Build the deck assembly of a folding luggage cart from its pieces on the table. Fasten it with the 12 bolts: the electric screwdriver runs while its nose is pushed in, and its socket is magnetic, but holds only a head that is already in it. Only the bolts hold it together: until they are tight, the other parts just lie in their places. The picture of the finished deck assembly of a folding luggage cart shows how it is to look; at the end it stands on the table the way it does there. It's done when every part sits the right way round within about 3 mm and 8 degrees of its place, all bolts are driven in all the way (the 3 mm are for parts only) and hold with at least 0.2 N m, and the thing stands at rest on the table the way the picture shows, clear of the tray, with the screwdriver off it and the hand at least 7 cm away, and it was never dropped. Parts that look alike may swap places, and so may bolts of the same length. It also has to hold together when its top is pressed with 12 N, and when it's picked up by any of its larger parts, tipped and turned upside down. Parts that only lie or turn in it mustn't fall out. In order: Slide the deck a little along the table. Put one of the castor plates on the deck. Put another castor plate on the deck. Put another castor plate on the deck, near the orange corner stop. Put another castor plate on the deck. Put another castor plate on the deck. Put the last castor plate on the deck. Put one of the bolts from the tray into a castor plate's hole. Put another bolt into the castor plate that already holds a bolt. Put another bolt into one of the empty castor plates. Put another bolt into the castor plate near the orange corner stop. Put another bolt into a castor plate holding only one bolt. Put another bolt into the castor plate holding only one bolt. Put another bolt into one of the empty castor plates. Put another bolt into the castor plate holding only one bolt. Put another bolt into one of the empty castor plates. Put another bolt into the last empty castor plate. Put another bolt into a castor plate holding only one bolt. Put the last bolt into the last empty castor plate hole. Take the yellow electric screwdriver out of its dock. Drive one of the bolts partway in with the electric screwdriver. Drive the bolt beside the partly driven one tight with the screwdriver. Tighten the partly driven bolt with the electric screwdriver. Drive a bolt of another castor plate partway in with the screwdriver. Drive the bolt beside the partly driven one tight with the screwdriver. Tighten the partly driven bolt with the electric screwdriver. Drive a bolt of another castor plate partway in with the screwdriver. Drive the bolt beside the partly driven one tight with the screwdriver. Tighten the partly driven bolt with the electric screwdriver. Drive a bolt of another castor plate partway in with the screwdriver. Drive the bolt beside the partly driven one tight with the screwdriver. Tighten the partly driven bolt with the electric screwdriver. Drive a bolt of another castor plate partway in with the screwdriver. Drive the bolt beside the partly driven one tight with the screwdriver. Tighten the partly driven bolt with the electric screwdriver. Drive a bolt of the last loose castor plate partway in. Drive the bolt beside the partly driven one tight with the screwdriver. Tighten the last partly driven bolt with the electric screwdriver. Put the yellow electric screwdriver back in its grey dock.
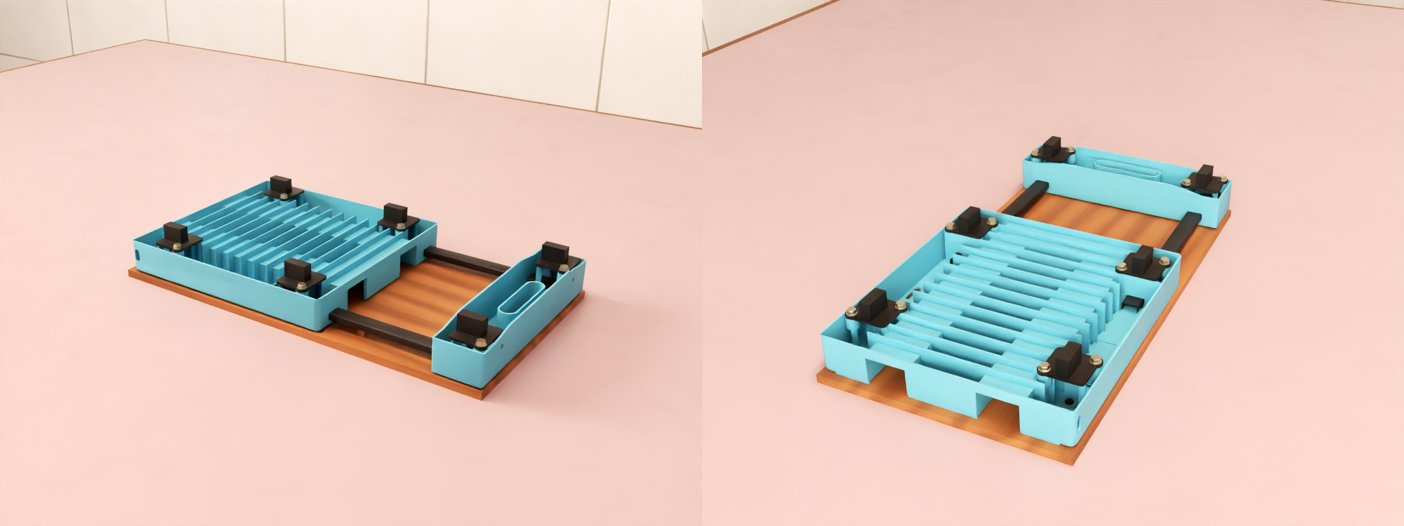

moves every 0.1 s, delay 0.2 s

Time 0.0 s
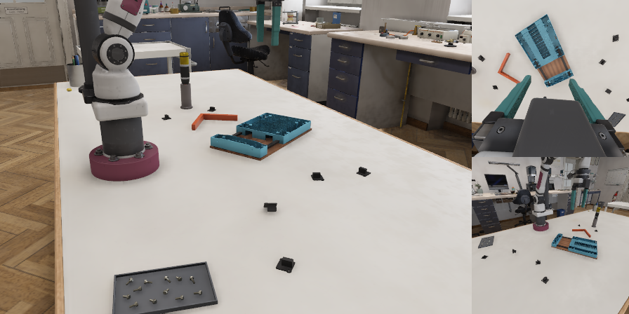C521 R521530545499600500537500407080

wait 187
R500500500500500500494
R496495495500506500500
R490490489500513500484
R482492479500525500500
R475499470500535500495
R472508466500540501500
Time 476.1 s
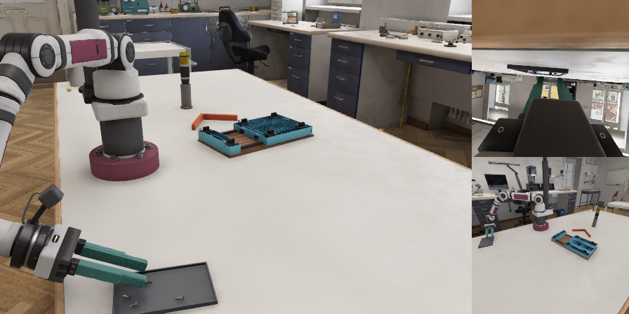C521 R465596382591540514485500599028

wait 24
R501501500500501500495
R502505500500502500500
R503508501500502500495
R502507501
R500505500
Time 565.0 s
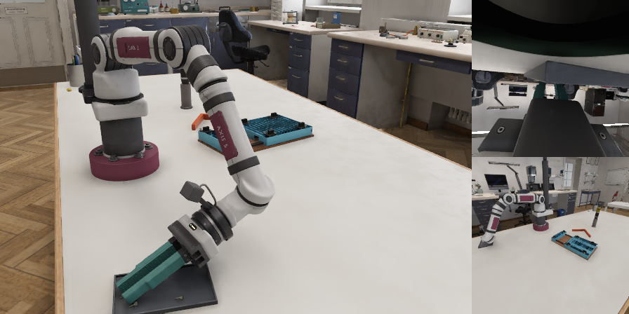C521 R458598373423539450554499416017

hold
R500501500500500500496
hold
R500501500500500499497
hold
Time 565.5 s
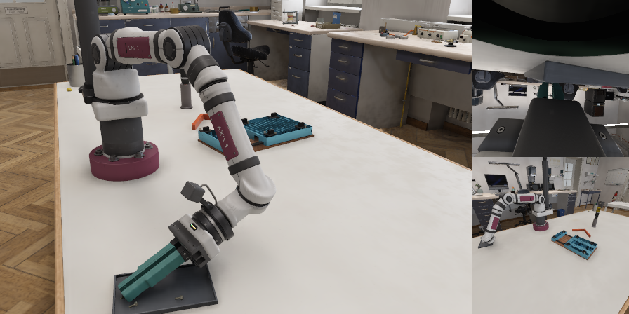C521 R458598373423539450554500416007

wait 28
R500500500
R500496500
R501492501501500499500
R508490502505499494500
R518490504508497489500
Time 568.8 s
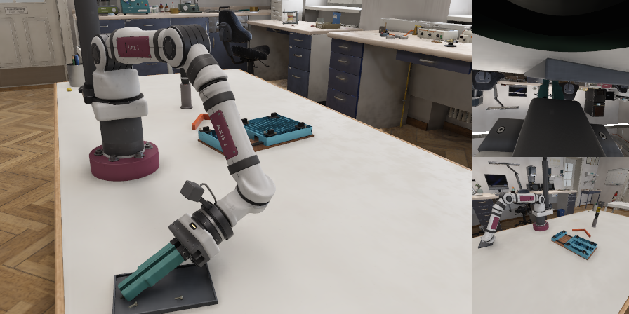C521 R458598373423540450554499416006

R535493509507494490500
R549495513505491492500
R555496516505490494500
R555497519505489495500
R554498522505489495500
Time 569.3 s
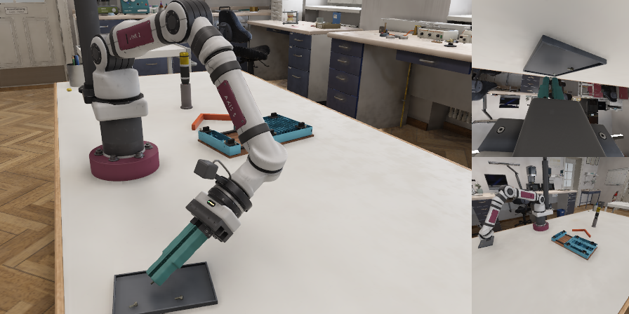C521 R471594377434554449561499421006

R553497524505489495500
R552497527505490495500
R550497529505489495500
R548497531506489495500
R546497534506490495500
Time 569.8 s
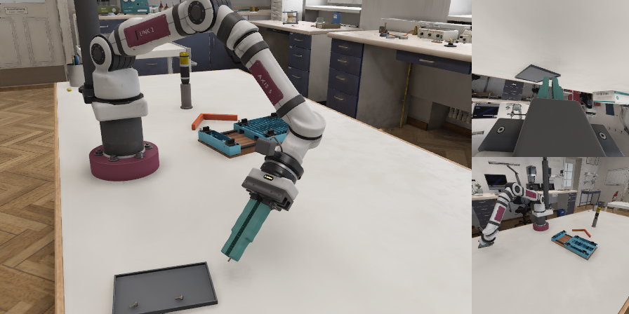C521 R499592389449564442575500434006

R546497536506490496500
R544497537506489496500
R542497540506489496500
R540497543507489497500
R536497546507490497500
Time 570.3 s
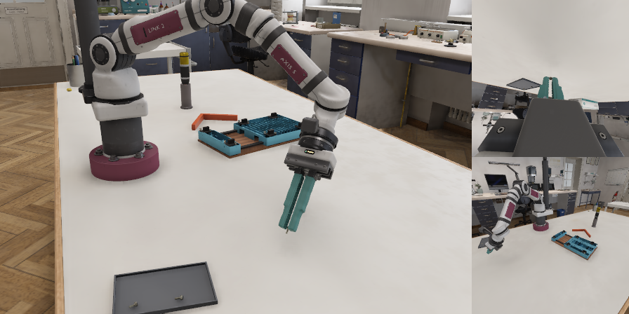C521 R523590406465573441586499449006

R532497548507490497500
R529498551507490497500
R527498553507489497500
R526499554507489498500
R524499553508490498500
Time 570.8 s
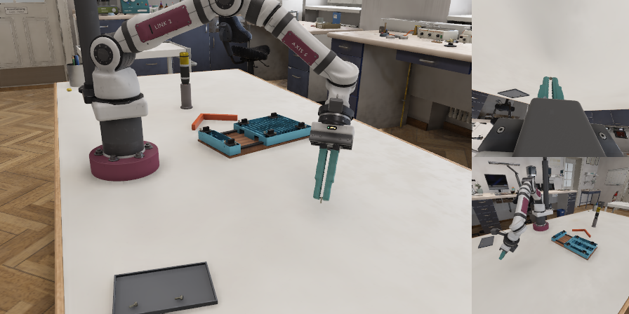C521 R542589430480581444594500466006

R523499553508490498500
R522499554508490499500
R522500555508490499500
R521500556508489499500
R519501557508489499500
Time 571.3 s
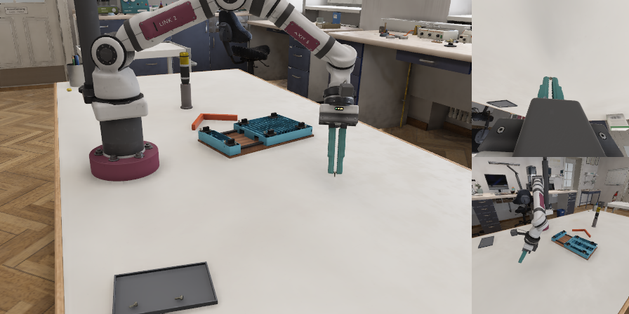C521 R554588458493588452599499484006

R517501558509490500500
R513501558509490500500
R509500558509490500500
R506501558508490500500
R503501559508490501500
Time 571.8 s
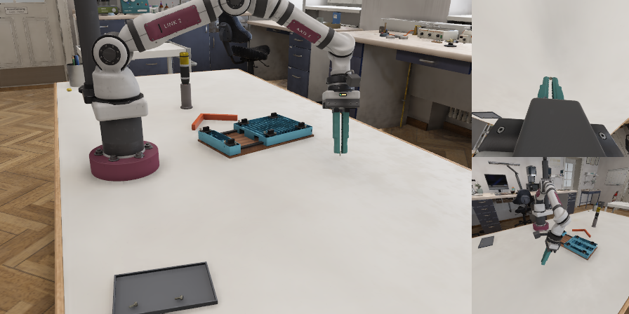C521 R564588488501593464600500502006

R499501559508490501500
R496501559509490501500
R493501558509490502500
R491501558508490502500
R488501557508490502500
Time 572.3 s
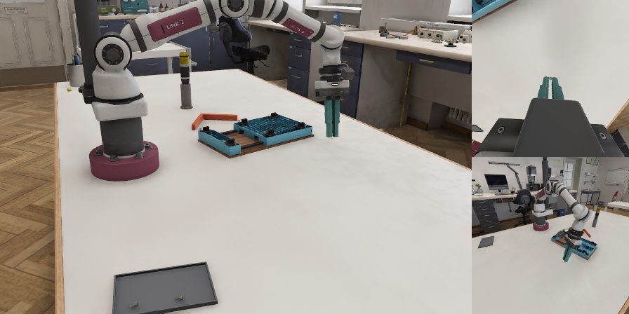C521 R565588518505597478598499520006

R486500557508490503500
R483500557508490503500
R480500557508490503500
R478501556508490504500
R477501554507490504500
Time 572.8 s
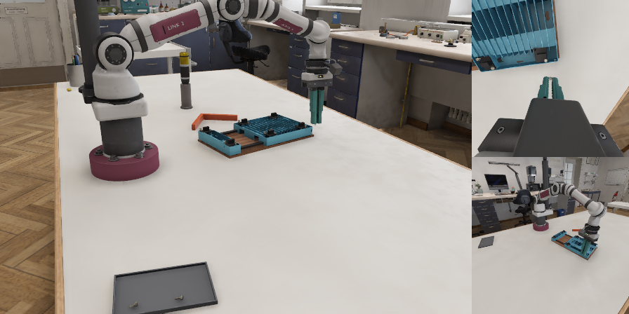C521 R558588548504600491593499537006

R475500553507490504500
R473501550507491504500
R476502540507493504500
R482503527505495503500
R490503514503497502500
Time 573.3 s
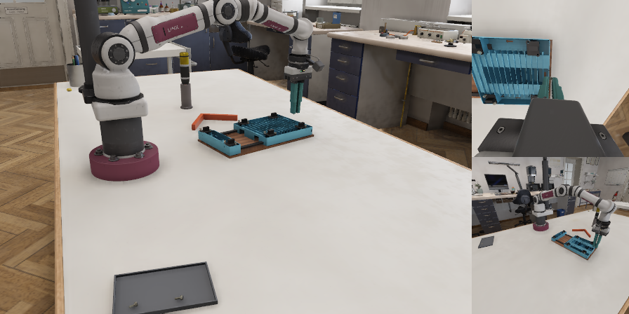C521 R546588575499600503585499553006

hold
hold
hold
hold
hold
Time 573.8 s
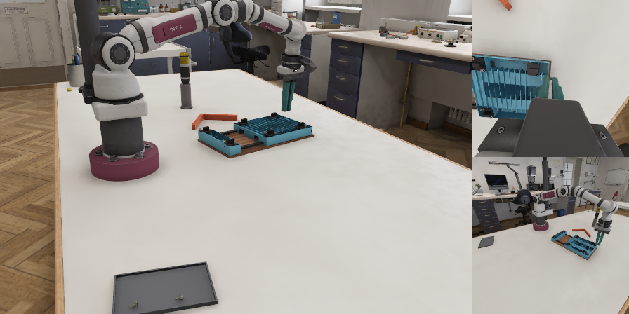C521 R541588583496600508582499557006

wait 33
R499500499
R494501496
R488501493
R485501490
R485501491
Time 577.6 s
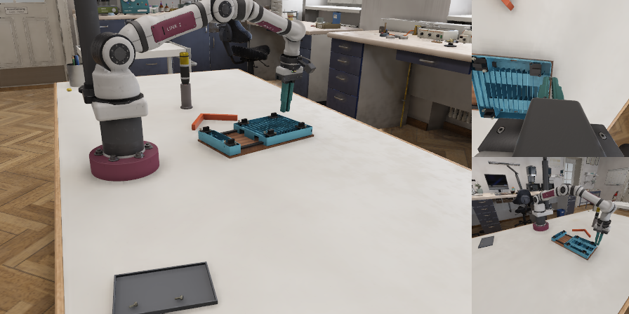C521 R540589581496600508582499557006

R490502494
R496503498
hold
hold
hold
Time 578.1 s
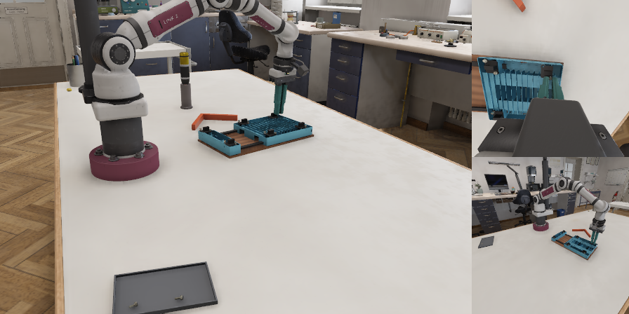C521 R535590579496600508582499557006

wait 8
R501501500
hold
R500501499
R500501499
R501502500
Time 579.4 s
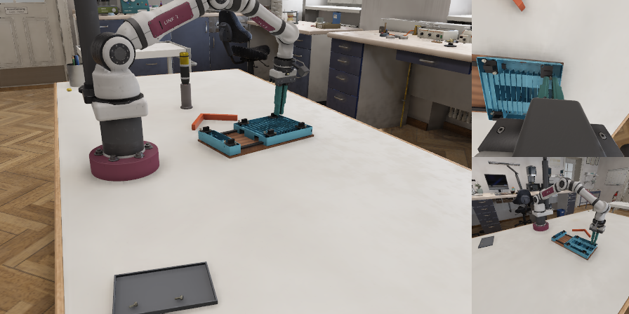C521 R535590579495600508582499557006

hold
R500501500
R500501500
hold
R501501500
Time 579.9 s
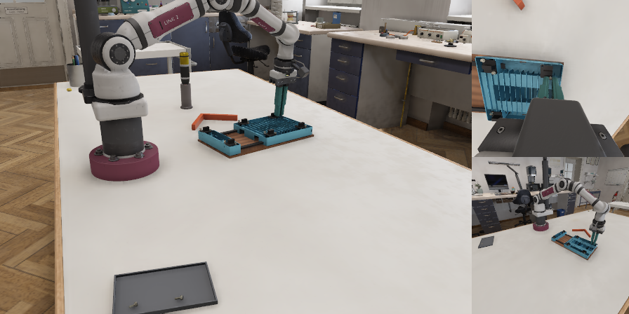C521 R535591578495600508582499557006

hold
R500502500
hold
hold
hold
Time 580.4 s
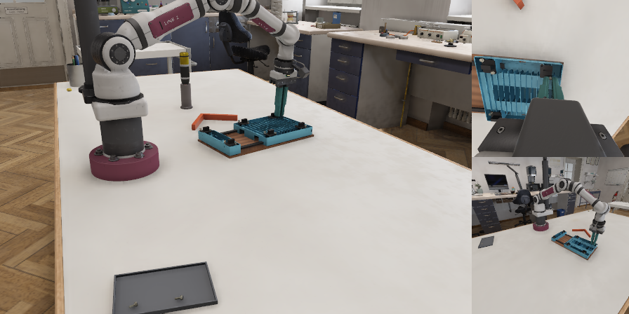C521 R535591578496600508582499557006

hold
hold
hold
hold
hold
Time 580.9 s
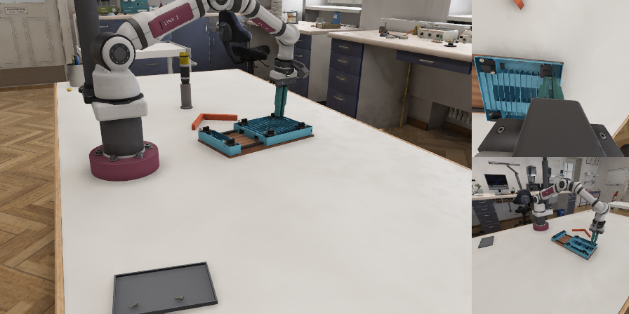C521 R535591578496600508582499557006

hold
hold
hold
hold
hold
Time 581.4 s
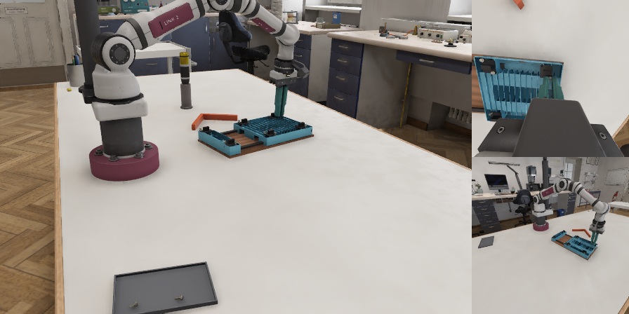C521 R535591578496600508582499557006

R499500500
R498498500
R498496500
hold
hold
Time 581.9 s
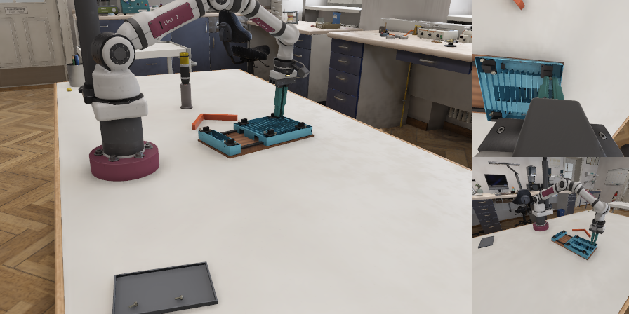C521 R535591578496600508582499557006

R500500500
hold
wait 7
R500501500
hold
R500502500
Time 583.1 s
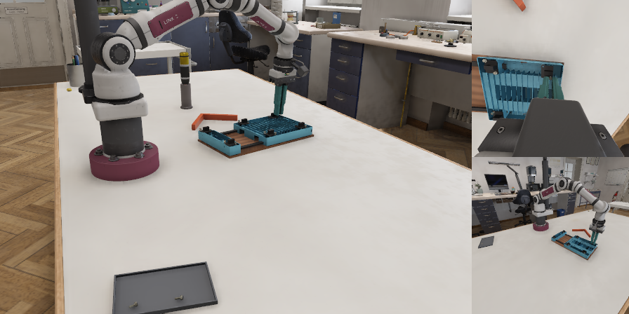C521 R535590578496600508582499557006

hold
R501501501
hold
R500501500
R500501500
